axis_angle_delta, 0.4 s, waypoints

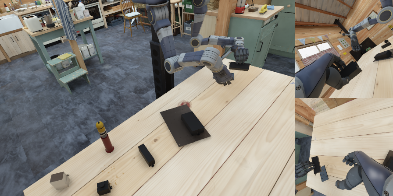R 496 -142 1028, -45 78 -43, 71 1 -71, 64, tips 15 7 125, 21 87 125, 4 87 125, -12 88 122, -27 90 109. L 455 114 957, 44 -65 -62, -29 55 -78, 27, tips 15 -25 124, 21 -68 125, 4 -67 125, -13 -66 122, -27 -64 109. Base. Camera 874 -965 1562, -63 47 -62, 67 74 -12

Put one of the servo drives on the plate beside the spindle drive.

right position: 1.6 3.7 -1.7; rotation: 0.65 0.65 -0.41 21.7; gripper: 6.6; thumb: 0.0 -0.1 0.0; index: 0.0 0.1 0.0; middle: 0.0 0.0 0.0; ring: 0.0 0.0 0.0; little: 0.0 0.0 0.0
left position: 0.2 -4.9 1.6; rotation: -0.39 -0.64 -0.66 21.8; gripper: 1.3; thumb: 0.3 -3.2 -1.2; index: 0.0 2.0 -0.6; middle: 0.0 0.9 -0.3; ring: 0.1 0.4 -0.2; little: 0.0 0.0 0.0
base: 0.0 0.0 0.0
